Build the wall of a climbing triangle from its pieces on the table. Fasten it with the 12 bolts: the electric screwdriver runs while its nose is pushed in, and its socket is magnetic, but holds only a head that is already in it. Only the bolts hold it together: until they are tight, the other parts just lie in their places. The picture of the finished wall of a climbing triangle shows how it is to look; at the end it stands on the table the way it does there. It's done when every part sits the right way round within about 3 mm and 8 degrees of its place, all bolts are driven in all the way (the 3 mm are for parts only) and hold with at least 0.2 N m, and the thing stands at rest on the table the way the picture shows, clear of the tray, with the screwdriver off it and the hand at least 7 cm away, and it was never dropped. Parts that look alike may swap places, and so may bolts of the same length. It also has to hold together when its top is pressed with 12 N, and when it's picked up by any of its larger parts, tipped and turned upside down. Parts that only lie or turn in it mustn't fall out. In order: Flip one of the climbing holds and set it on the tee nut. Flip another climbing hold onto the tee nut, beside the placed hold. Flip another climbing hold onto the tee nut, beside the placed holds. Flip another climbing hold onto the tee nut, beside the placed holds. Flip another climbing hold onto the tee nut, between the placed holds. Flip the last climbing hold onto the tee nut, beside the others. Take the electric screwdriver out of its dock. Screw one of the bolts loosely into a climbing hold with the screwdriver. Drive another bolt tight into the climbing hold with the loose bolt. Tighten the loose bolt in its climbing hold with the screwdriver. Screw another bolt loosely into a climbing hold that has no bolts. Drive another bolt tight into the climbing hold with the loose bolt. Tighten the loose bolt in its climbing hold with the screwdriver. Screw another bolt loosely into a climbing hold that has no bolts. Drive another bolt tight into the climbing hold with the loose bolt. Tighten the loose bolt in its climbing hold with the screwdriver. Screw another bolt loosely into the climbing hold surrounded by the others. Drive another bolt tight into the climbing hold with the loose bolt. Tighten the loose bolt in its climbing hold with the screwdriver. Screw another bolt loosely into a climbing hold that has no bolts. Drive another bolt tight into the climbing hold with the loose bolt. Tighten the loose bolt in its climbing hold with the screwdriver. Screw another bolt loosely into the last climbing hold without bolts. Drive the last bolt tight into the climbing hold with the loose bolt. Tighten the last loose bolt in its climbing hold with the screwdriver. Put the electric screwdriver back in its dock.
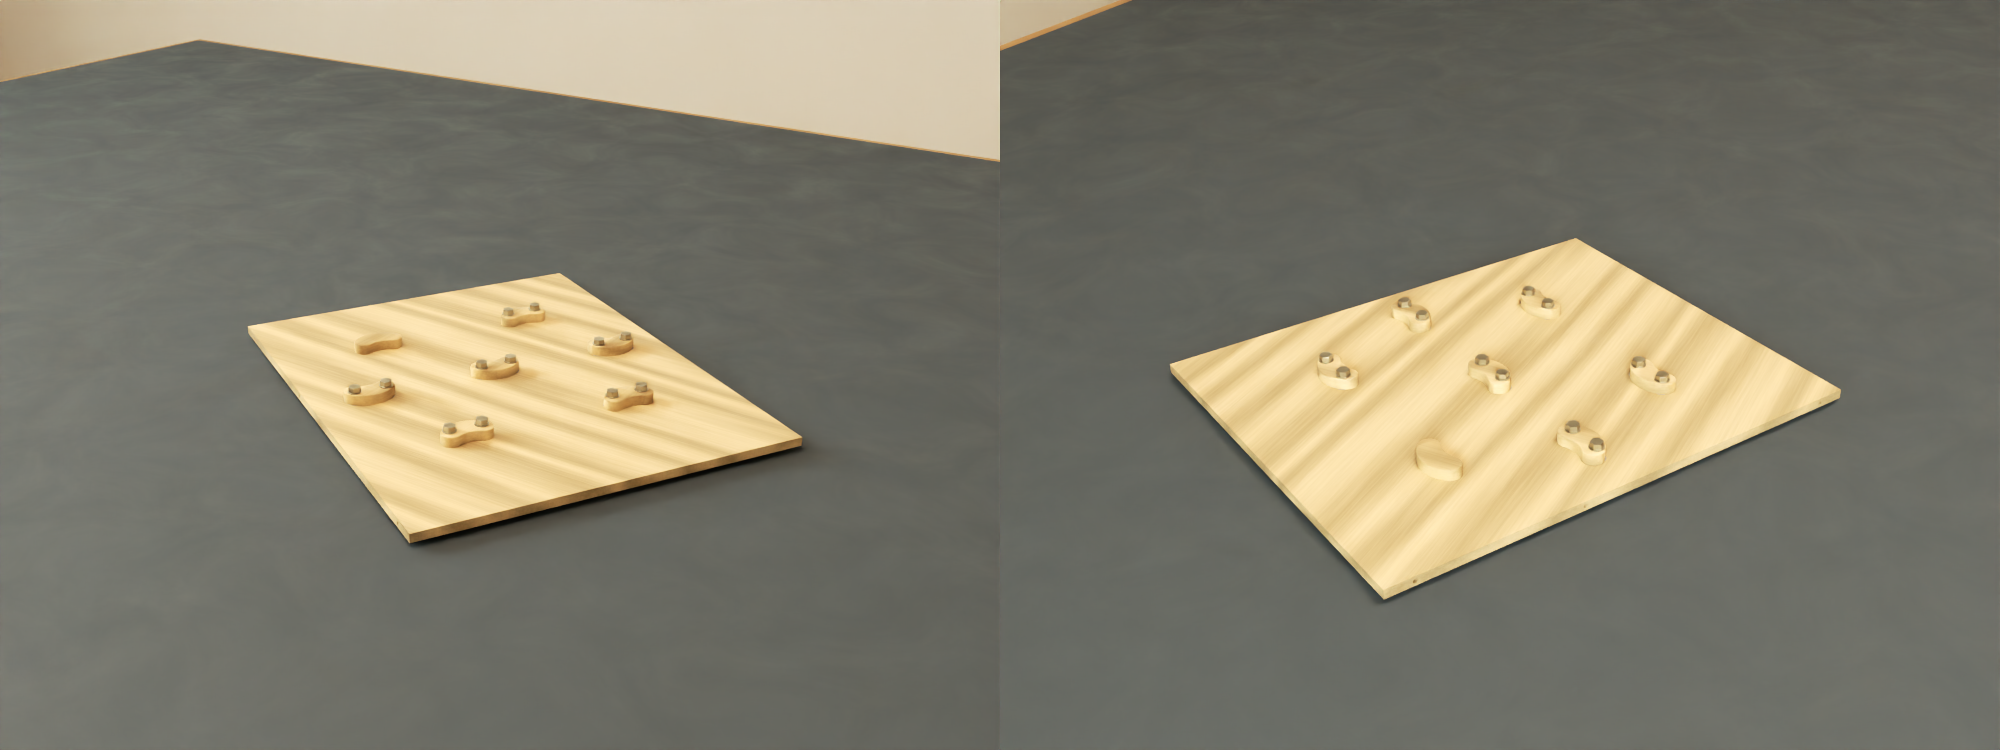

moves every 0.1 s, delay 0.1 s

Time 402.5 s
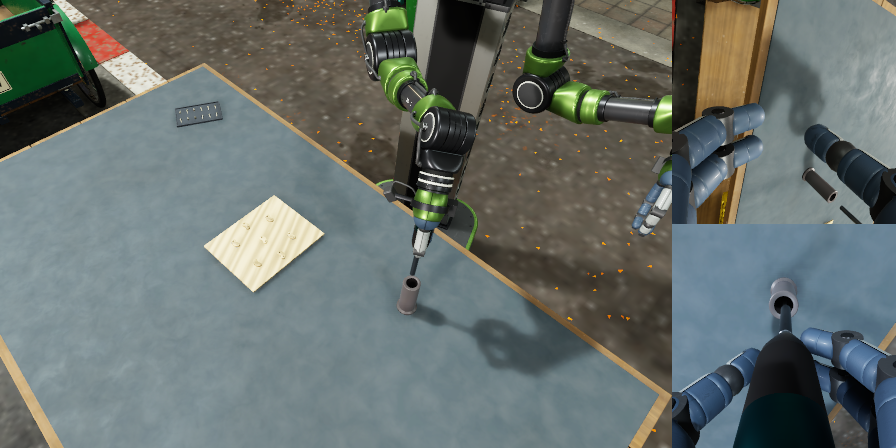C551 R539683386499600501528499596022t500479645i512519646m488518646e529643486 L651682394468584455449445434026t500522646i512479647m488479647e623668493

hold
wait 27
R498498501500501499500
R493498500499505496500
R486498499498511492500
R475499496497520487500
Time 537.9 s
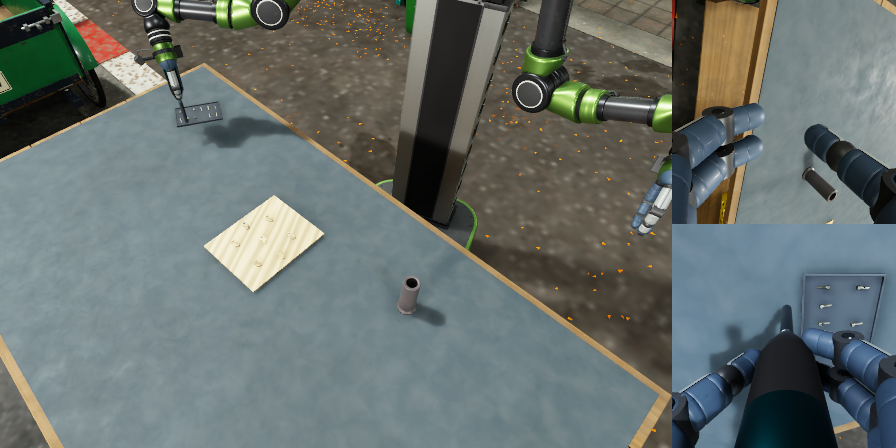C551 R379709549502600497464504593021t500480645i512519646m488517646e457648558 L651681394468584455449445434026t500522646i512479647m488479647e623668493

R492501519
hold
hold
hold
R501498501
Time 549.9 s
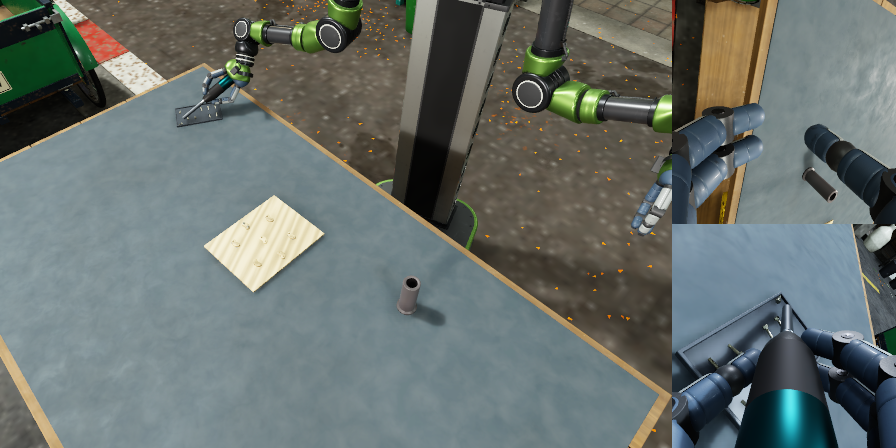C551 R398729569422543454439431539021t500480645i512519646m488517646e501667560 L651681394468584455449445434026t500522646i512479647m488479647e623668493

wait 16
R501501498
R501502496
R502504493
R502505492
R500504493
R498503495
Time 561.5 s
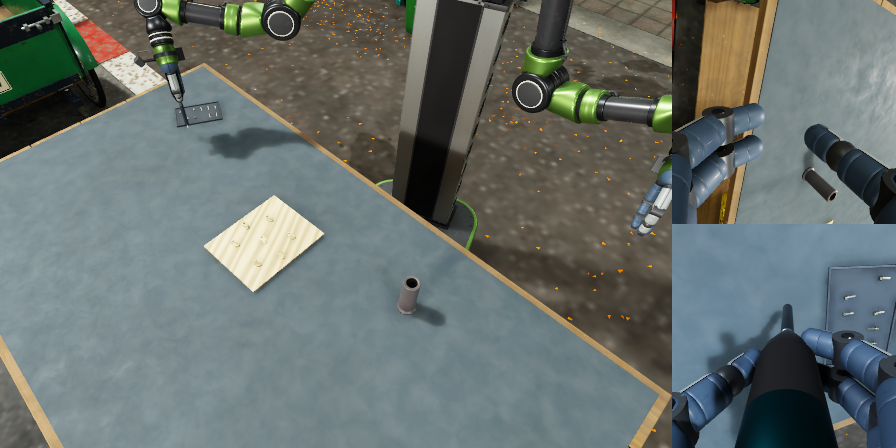C551 R384704537500600500468500595021t500480645i512519646m488517646e464653552 L651681394469584455449445434026t500522646i512479647m488479647e623668493

R502498500
R506498495
R512499487499501500500
R522499476499502500500
R532500465500503500500
R539500456500504500500
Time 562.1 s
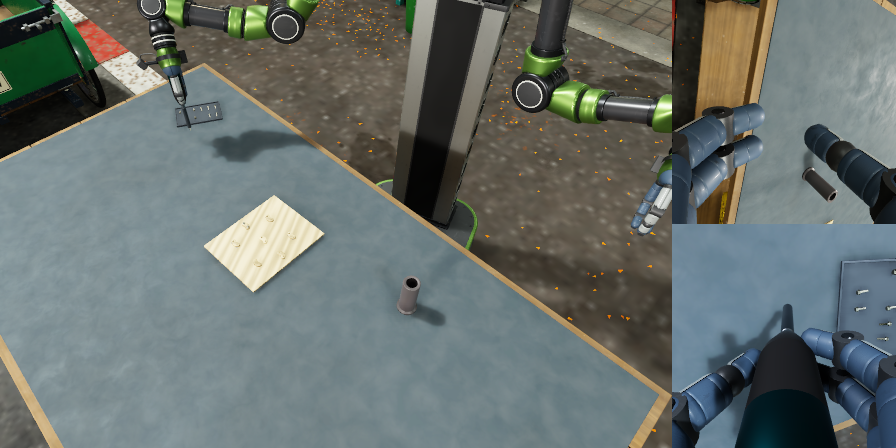C551 R387704533500600499469501595021t500480645i512519646m488517646e466655551 L651681394469584455449445434026t500522646i512479647m488479647e623668493

R543500451500505500500
R546499448500505500500
R548499447499505500500
R549498446499505500500
R549497445499505500500
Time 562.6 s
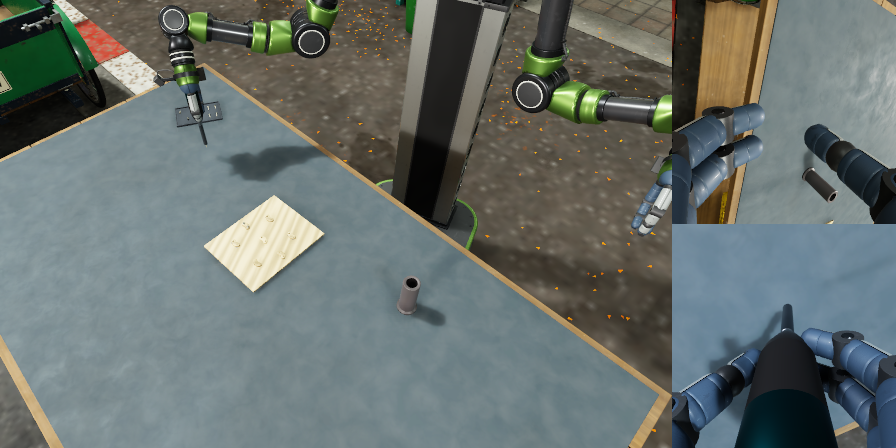C551 R403705513500600500475500597021t500480645i512519646m488517646e481662546 L651681394469584455449445434026t500522646i512479647m488479647e623668493

R548497445499505500500
R548497446499505500500
R548498446499505500500
R549499447499505500500
R550499447499504500500
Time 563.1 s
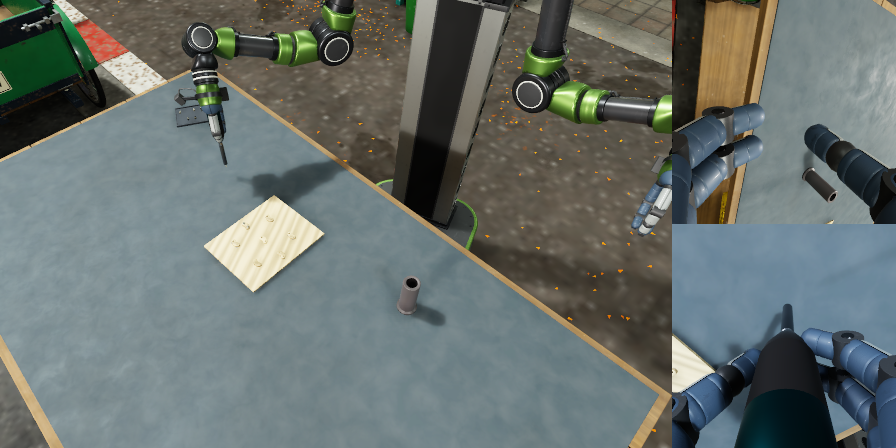C551 R422704491500600499482501598021t500480645i512519646m488517646e495666543 L651682394469584455449445434026t500522646i512479647m488479647e623668493

R550499447499504500500
R549499446499505500500
R548499446499505500500
R547498447499505500500
R547499448499505500500
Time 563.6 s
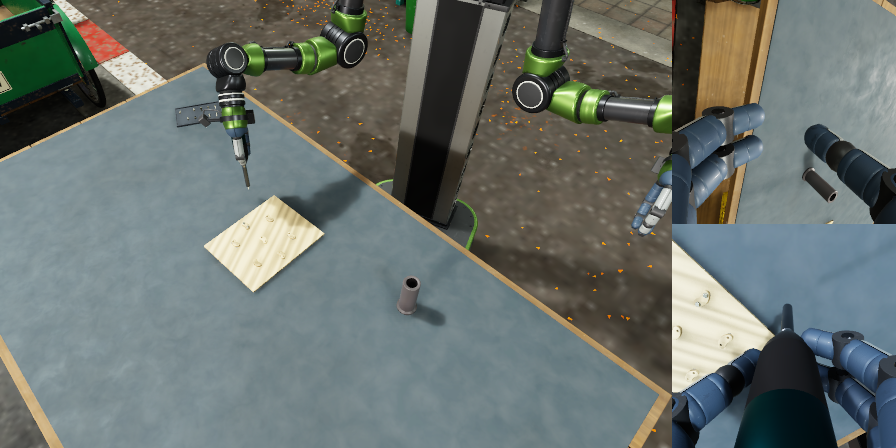C551 R440705470500600499488501599020t500480645i512519646m488517646e504668541 L651682394469584455449445434026t500522646i512479647m488479647e623668493

R544501452499504499500
R539503456499504499500
R530505467
R520506478499502500500
R511505488
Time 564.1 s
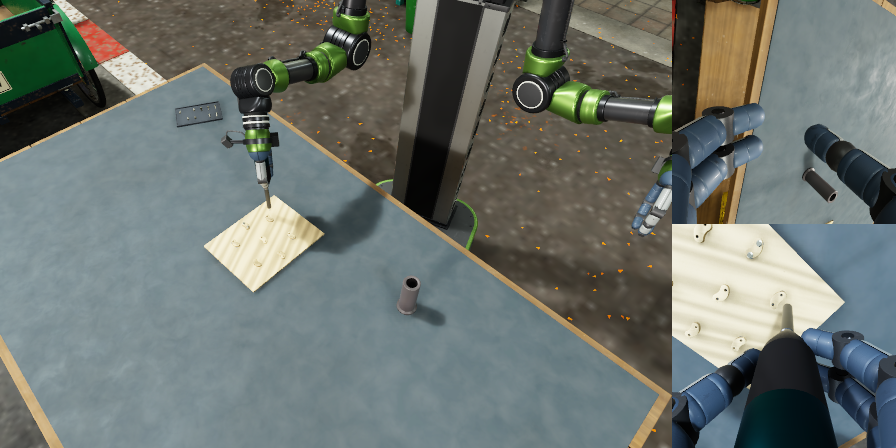C551 R455706452500600499493501600020t500480645i512519646m488517646e506668538 L651682394468584455449445433026t500522646i512479647m488479647e623668493

R505502495
hold
hold
hold
hold
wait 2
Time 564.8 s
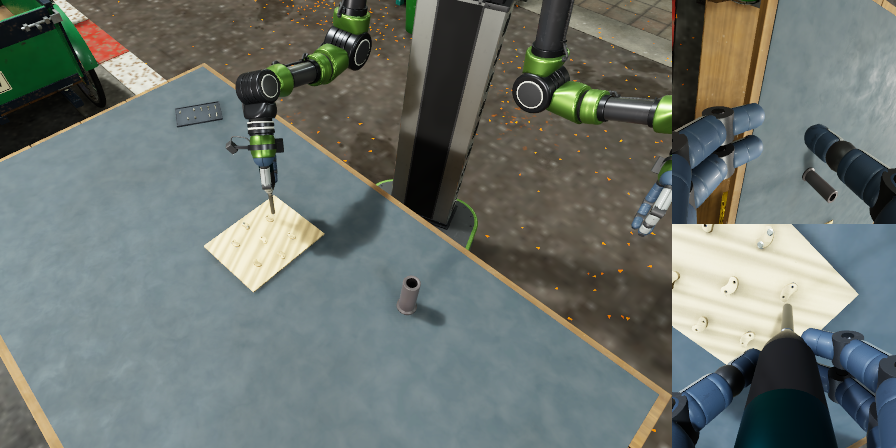C551 R457707450500600498494502600020t500480645i512519646m488517646e506668537 L651682394468584455449445434026t500522646i512479647m488479647e623668493

hold
hold
hold
hold
hold
Ri500482493
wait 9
R499500501
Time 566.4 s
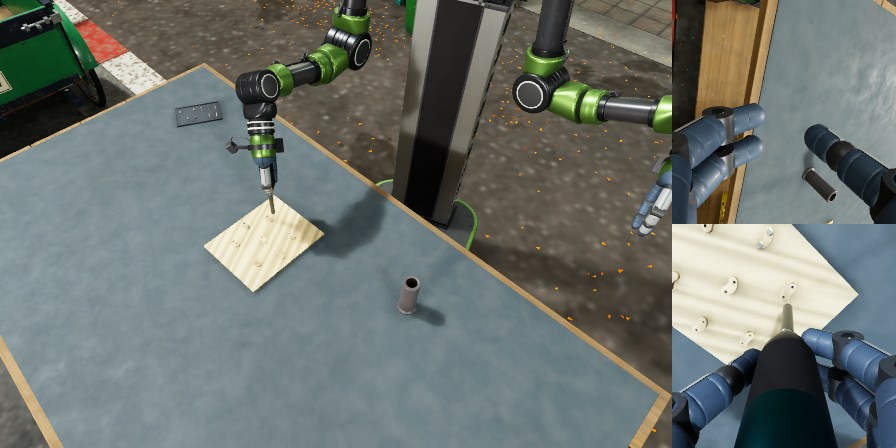C551 R457707450500600498494502600020t500480645i512519646m488517646e506668537 L651682394468584455449445434026t500522646i512479647m488479647e623668493

R498501500
R497502499
R496502498
R496502498
R496502498
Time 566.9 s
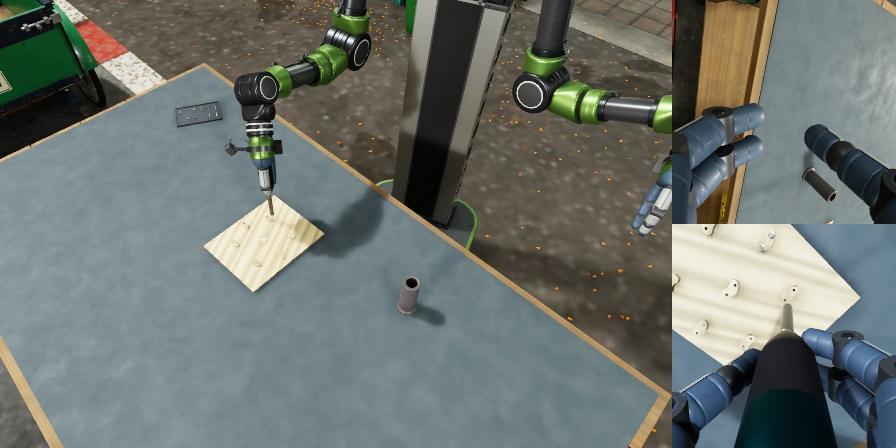C551 R456708450500600499494501600020t500480645i512519646m488517646e506668537 L651682394468584455449445434026t500522646i512479647m488479647e623668493

R497502498
R498503499
R500502500
R501501501
R501499502
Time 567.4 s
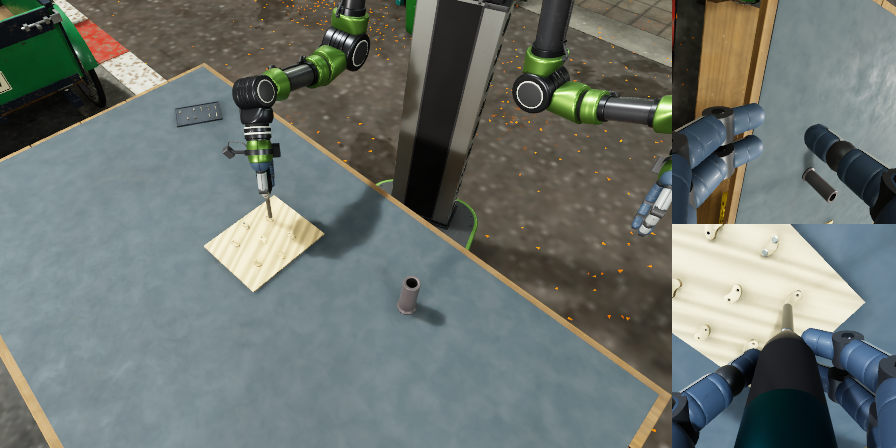C551 R455710449500600498494502600020t500480645i512519646m488517646e505667536 L651682394468584455449445434026t500522646i512479647m488479647e623668493

R500499503
R499498502
R498498501
R500498500
R502499500
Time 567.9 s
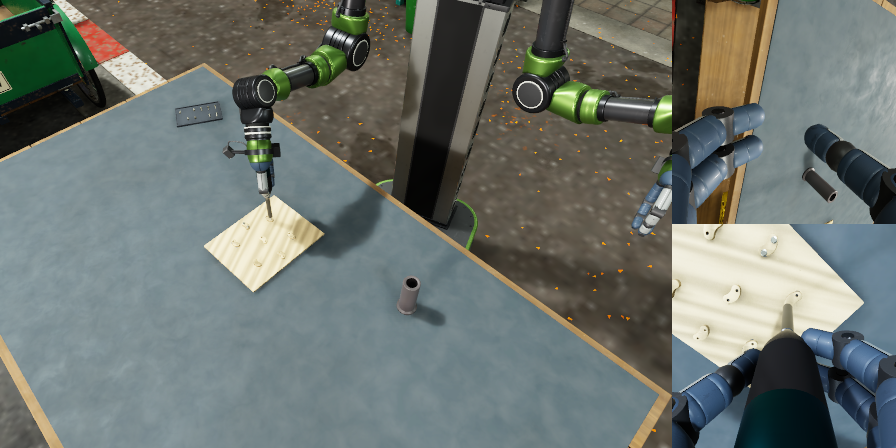C551 R455710449500600498494502600020t500480645i512519646m488517646e505667536 L651682394468584455449445434026t500522646i512479647m488479647e623668493

R502499502
R501499503
R499499503
R498499501
R499499499
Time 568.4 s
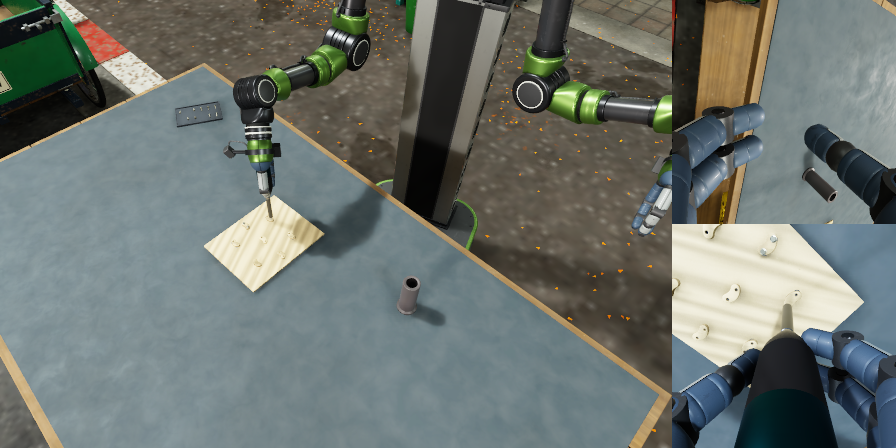C551 R455710449500600498494502600020t500480645i512519646m488517646e505667537 L651682394468584455449445434026t500522646i512479647m488479647e623668493

R501499498
R502500499
R501501501
hold
hold
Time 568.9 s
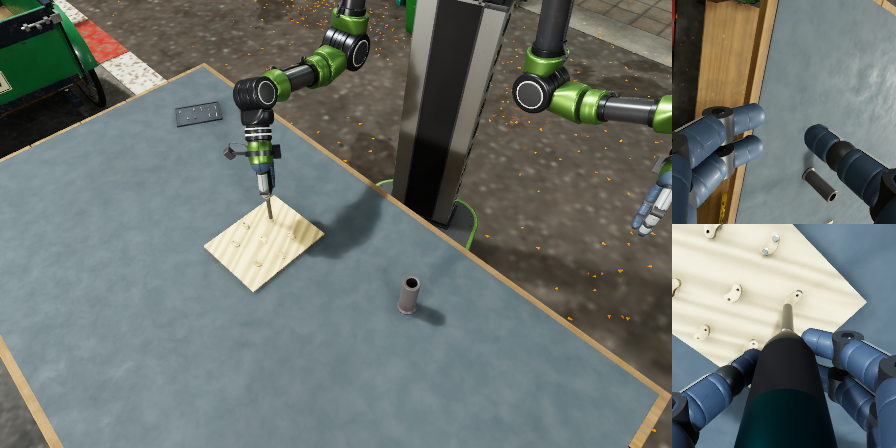C551 R455711449500600499494501600020t500480645i512519646m488517646e505667536 L651682394468584455449445434026t500522646i512479647m488479647e623668493

R499499502
hold
hold
hold
hold
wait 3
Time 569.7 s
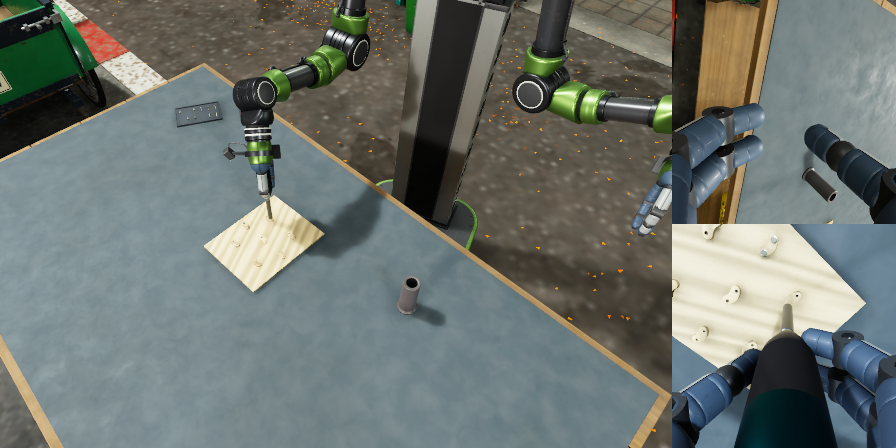C551 R455711449500600498494502600020t500480645i512519646m488517646e505667536 L651682394468584455449445434026t500522646i512479647m488479647e623668493

R500499501
R500500500
R500501500
R502500501
R502500502
R501499504
R499499504
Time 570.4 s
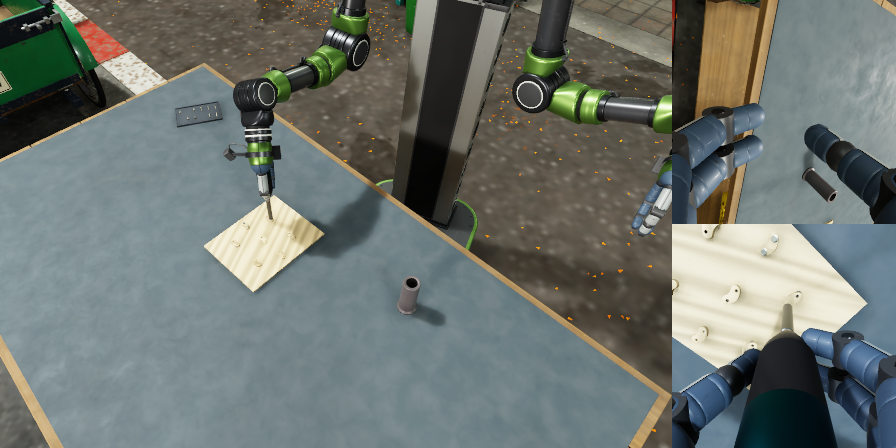C551 R455711449500600498494502600020t500480645i512519646m488517646e505667536 L651682394468584455449445434026t500522646i512479647m488479647e623668493

R498499502
R498499500
R501499499
R502500500
R501499503
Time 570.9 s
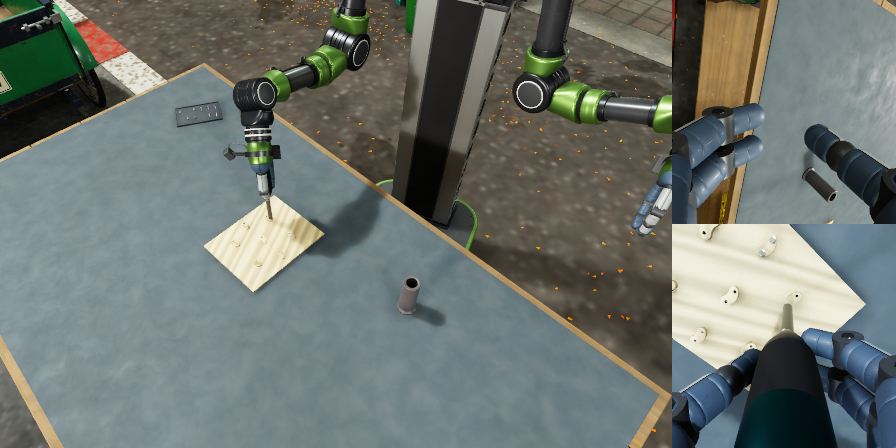C551 R455711449500600498494502600020t500480645i512519646m488517646e505667536 L651682394468584455449445434026t500522646i512479647m488479647e623668493

R499499503
R498499501
R498499499
R501499498
R502499500
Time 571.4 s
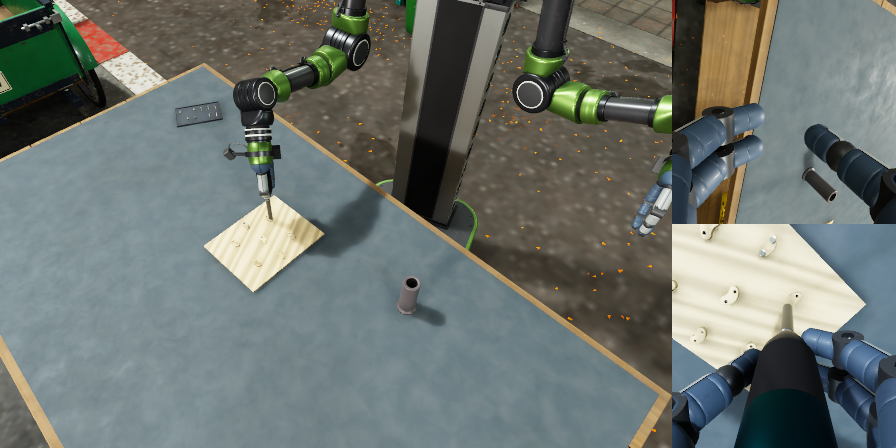C551 R455712449500600498494502600020t500480645i512519646m488517646e505667537 L651682394468584455449445434026t500522646i512479647m488479647e623668493

R503499503
R501499504
R500500503
R499500501
hold
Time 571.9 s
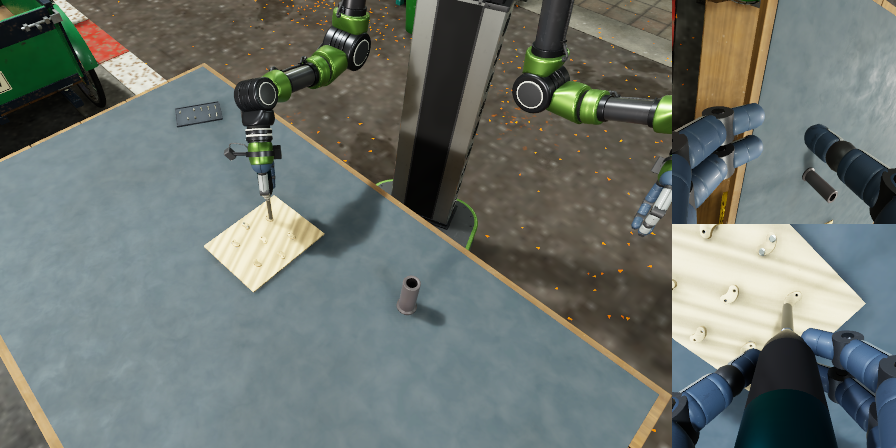C551 R455712449500600498494502600020t500480645i512519646m488516646e506668537 L651682394468584455449445434026t500522646i512479647m488479647e623668493

hold
R500500501
hold
hold
hold
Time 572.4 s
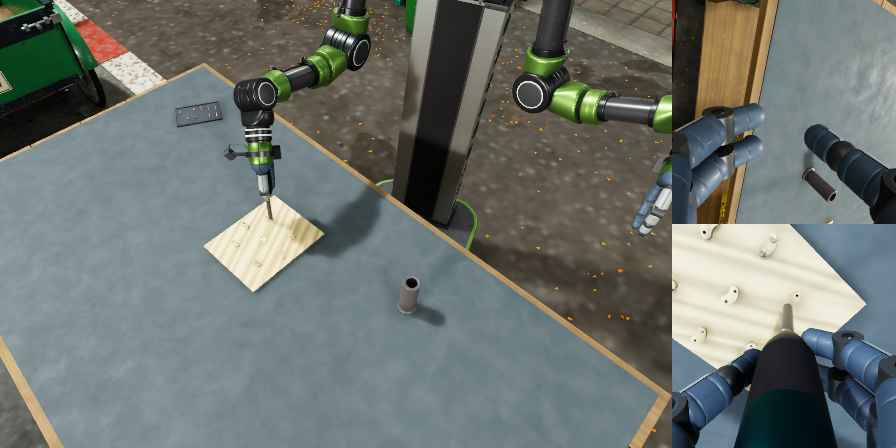C551 R455712449500600498494502600020t500480645i512519646m488516646e506667537 L651682394468584455449445434026t500522646i512479647m488479647e623668493

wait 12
R500501501
R500503501
R500505501
R500506501
R500506501
hold
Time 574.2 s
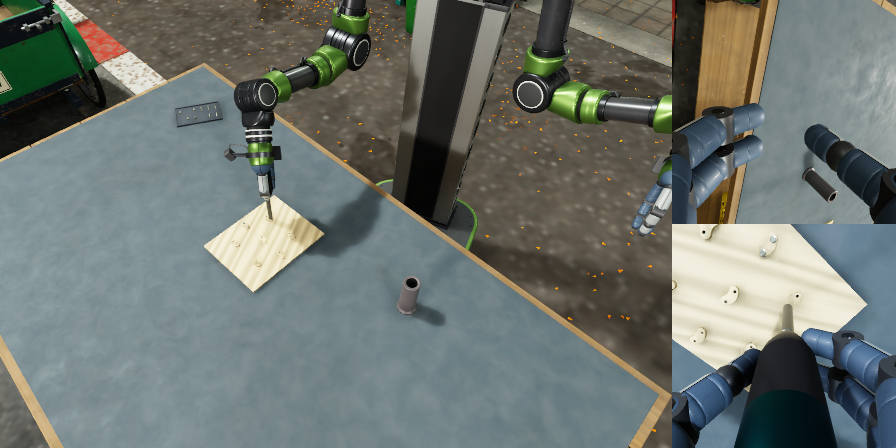C551 R455712449500600498494502600020t500480645i512519646m488516646e506667537 L651682394468584455449445434026t500522646i512479647m488479647e623668493

hold
R500504502
hold
hold
hold
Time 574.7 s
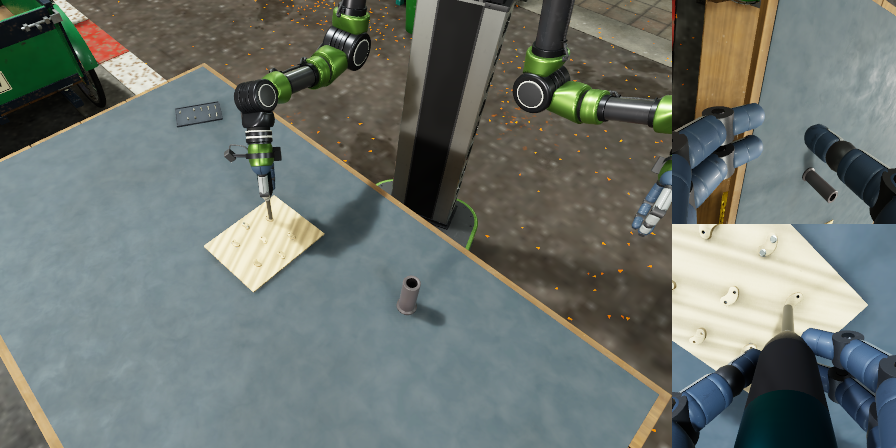C551 R455713449500600498494502600020t500480645i512519646m488516646e505667537 L651682394468584455449445434026t500522646i512479647m488479647e623668493

R500504502
hold
hold
hold
hold
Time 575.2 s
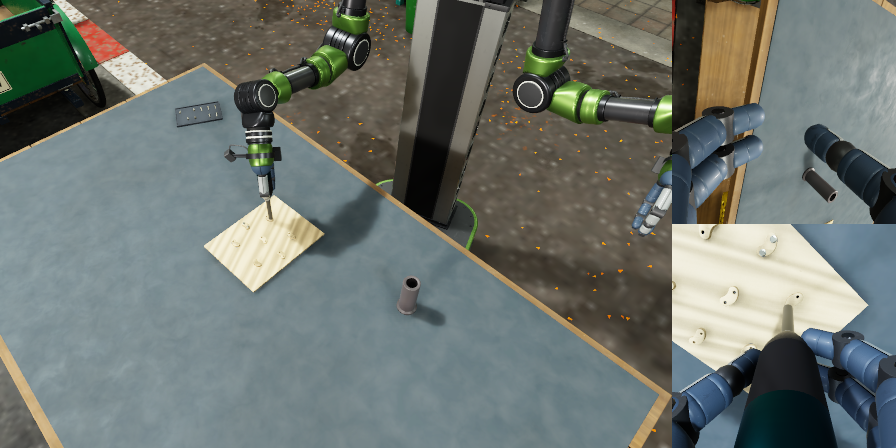C551 R455713449500600498494502600020t500480645i512519646m488516646e506667537 L652682394468584455449445434026t500522646i512479647m488479647e623668493

hold
hold
hold
hold
R500502501
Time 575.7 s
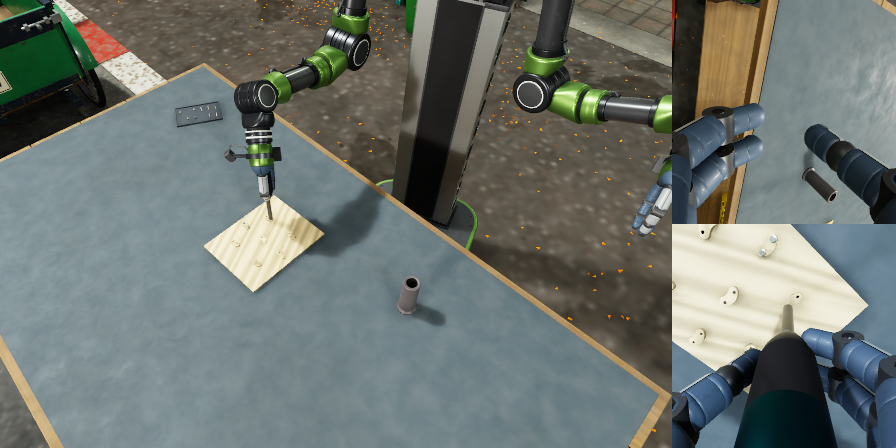C551 R455713449500600498494502600020t500480645i512519646m488516646e506667537 L651682394468584455449445434026t500522646i512479647m488479647e623668493

R500499502
hold
hold
hold
hold
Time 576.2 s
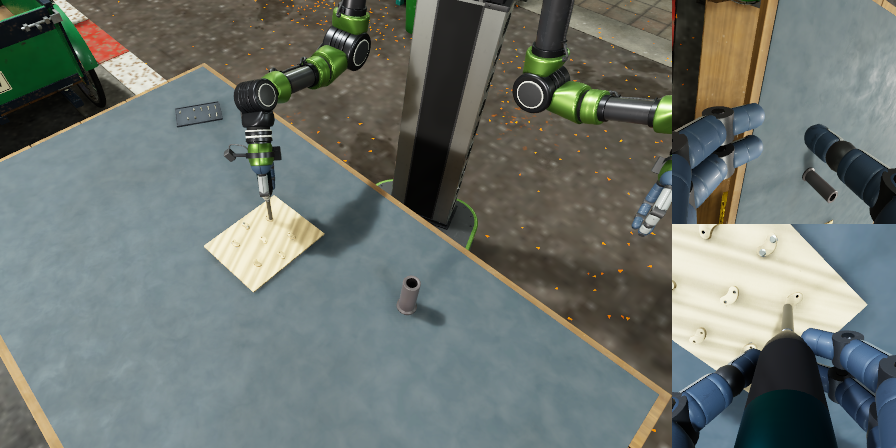C551 R455712449500600498494502600020t500480645i512519646m488516646e506668537 L651682394468584455449445434026t500522646i512479647m488479647e623668493

hold
R500501501
hold
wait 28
R496501503499500496500
R488501505497500489500
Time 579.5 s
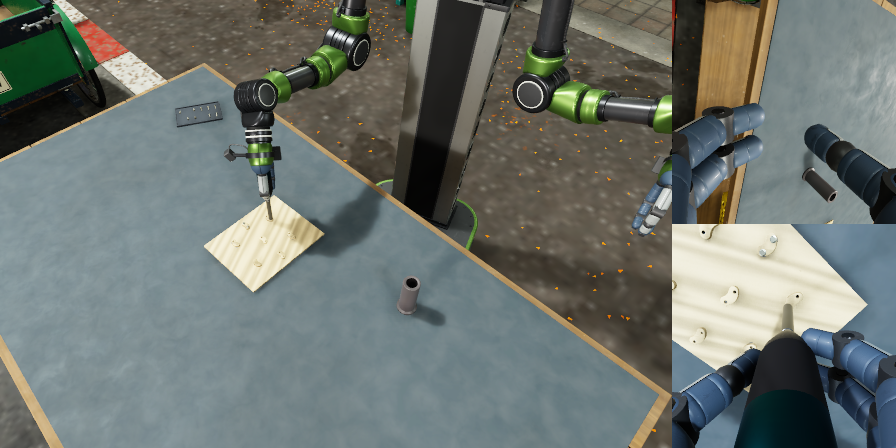C551 R455712449500600498494502600020t500480645i512519646m488516646e506667537 L651682394468584455449445434026t500522646i512479647m488479647e623668493

R478503508495500480500
R469506511493500471500
R466506512491500468500
R467505512491500469500
R474500510493500476500m500484494
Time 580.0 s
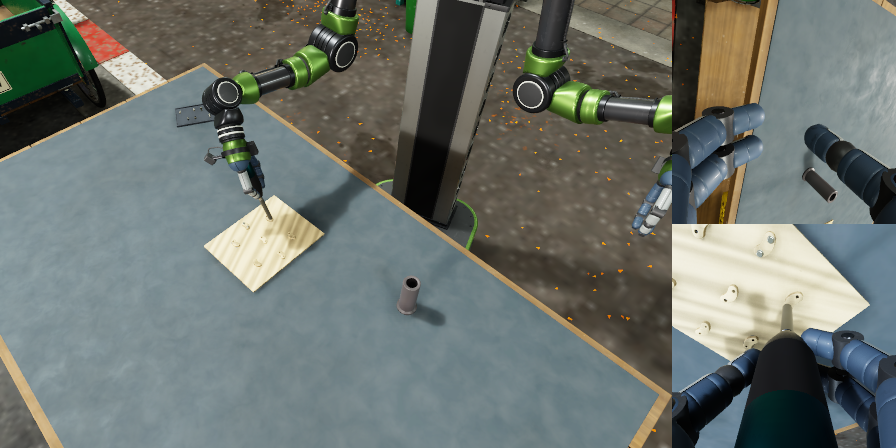C551 R447713451529595490495512599020t500480645i512519646m488516646e496665533 L651682394468584455449445434026t500522646i512479647m488479647e623668493

R484493507496500484500
R491488508498500493500
R493486512
R490488523501499502500
R485489535501499504500
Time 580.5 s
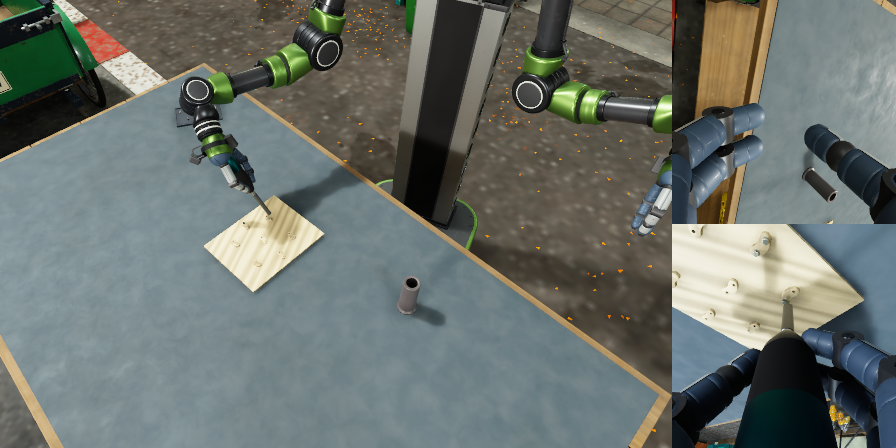C551 R441711455545588485498517598020t500480645i512519646m488516646e487662530 L651681394468584455449445434026t500522646i512479647m488479647e623668493

R481488545502499506500
R479487553502499507500
R478487557502499508500i500481492
R479487560502498507500
R478489562502498508500
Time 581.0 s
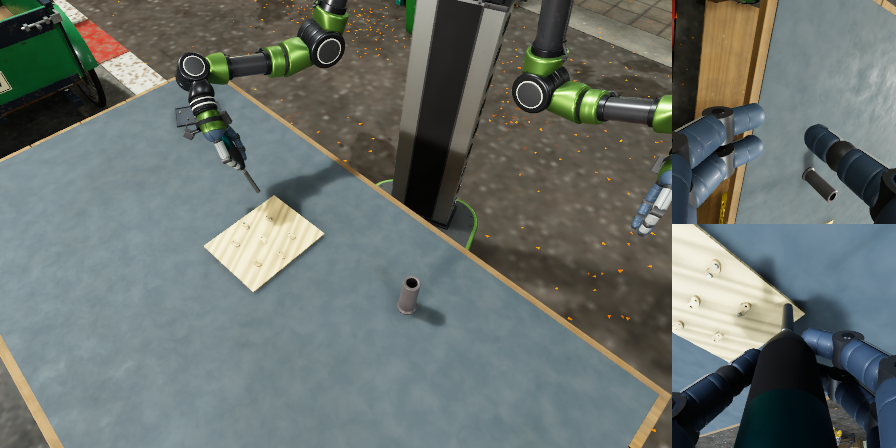C551 R434707473537592488496515599020t500480645i512519646m488516646e489664536 L651681394468584455449445434026t500522646i512479647m488479647e623668493

R476490563502498508500
R476492563502498508500
R475493562502498508500
R476494562503499507500
R476496562503499507500
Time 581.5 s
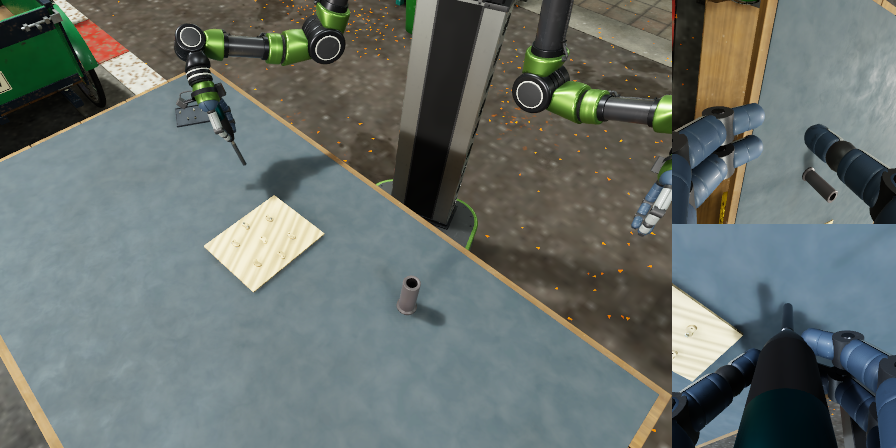C551 R425704497528596490492512599020t500480645i512519646m488516646e490665543 L651681394468584455449445434026t500522646i512479647m488479647e623668493

R476497562503499507500
R476499562502498508500
R475501562502498508500
R475502562502498508500
R475503562503498508500
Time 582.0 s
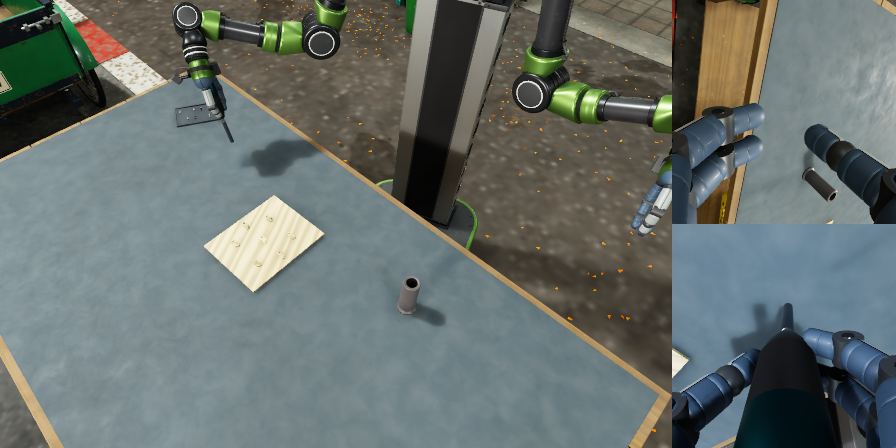C551 R415704521518598493489509599020t500480645i512519646m488516646e488665548 L651681394468584455449445434026t500522646i512479647m488479647e623668493

R475504561503499508500
R476506561503499508500
R476507561502499508500
R477508559502498508500
R478508556502498507500
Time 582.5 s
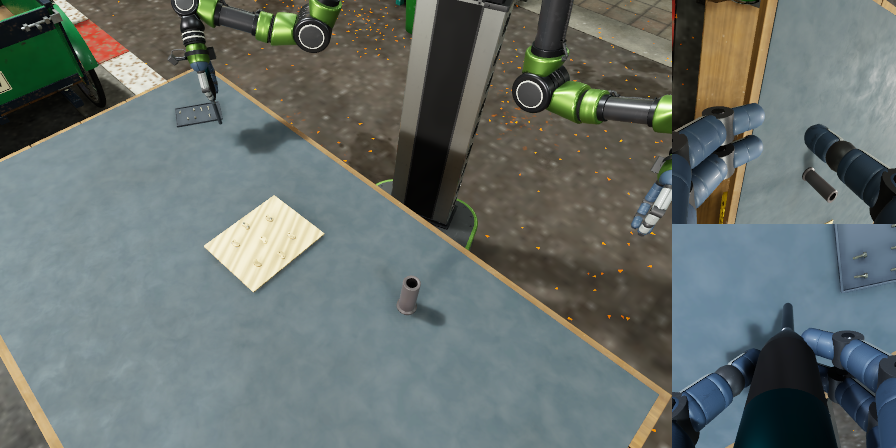C551 R405707544508600496487505599020t500480645i512519646m488516646e484663554 L651681394468584455449445434026t500522646i512479647m488479647e623668493

R480507549502499506500
R484506540502499505500
R489504528
R494502517501499503500
R498500508
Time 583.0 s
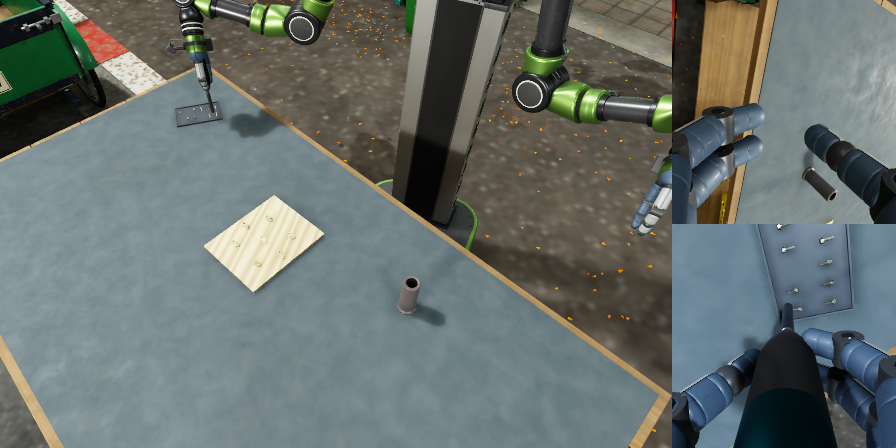C551 R398710561502600499485502599020t500480645i512519646m488516646e479661559 L651681394469584455449445434026t500522646i512479647m488479647e623668493

hold
hold
hold
hold
hold
hold
hold
hold
hold
hold
hold
hold
hold
hold
hold
hold
hold
hold
hold
hold
hold
Rm500484493
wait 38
R500499501
R496502501
R492505500
